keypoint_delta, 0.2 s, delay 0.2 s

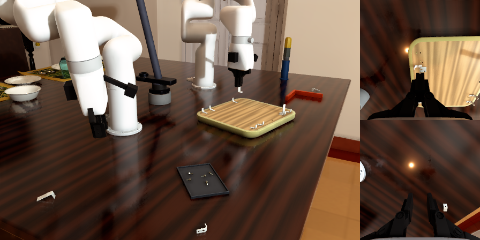R -200 308 777, 8 98 15, 9 15 -98, 28. L 237 336 1334, 0 100 -1, 68 -1 -73, 0. Camera 454, 0 35 93, 100 0 0

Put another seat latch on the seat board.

R432516446482508475491499476 L500519500497500505502499498
